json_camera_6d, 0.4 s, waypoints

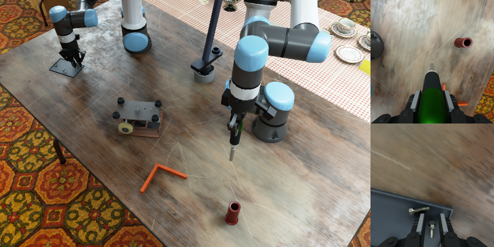R -545 -302 1614, 2 63 78, 99 9 -10, 19. L 155 5 967, 0 62 78, -46 69 -55, 31. Camera 1859, 0 -63 -78
{"right": {"position": [-0.545, -0.302, 1.614], "rotation": [0.134, -0.773, 0.620, 0.991, 0.092, -0.100], "gripper": 0.019}, "left": {"position": [0.155, 0.005, 0.967], "rotation": [0.887, 0.360, -0.288, -0.462, 0.695, -0.552], "gripper": 0.031}}

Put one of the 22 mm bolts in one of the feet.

{"right": {"position": [-0.545, -0.300, 1.615], "rotation": [0.134, -0.773, 0.620, 0.991, 0.092, -0.100], "gripper": 0.000}, "left": {"position": [0.155, 0.004, 0.966], "rotation": [0.887, 0.358, -0.291, -0.462, 0.694, -0.552], "gripper": 0.001}}
